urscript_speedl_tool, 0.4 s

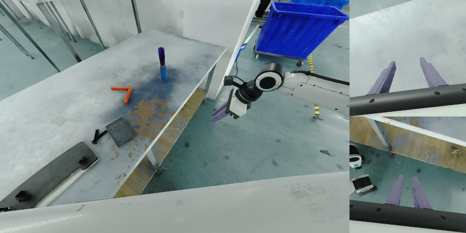R 186 444 318, -31 94 14, 42 1 91, 24. L -699 272 288, -35 88 31, 65 -1 76, 66. Base. Head -6 54. Camera 530, 0 81 59, 100 0 0

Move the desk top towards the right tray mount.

speedl(in_tool([0.008, 0.000, 0.001, 0.01, 0.00, -0.02]), a=5) # right
rq_move(207) # right
speedl(in_tool([-0.002, -0.014, -0.002, 0.01, 0.00, -0.02]), a=5) # left
rq_move(124) # left
set_base([0.000, 0.000, 0.651])
set_head([0.00, 0.00])
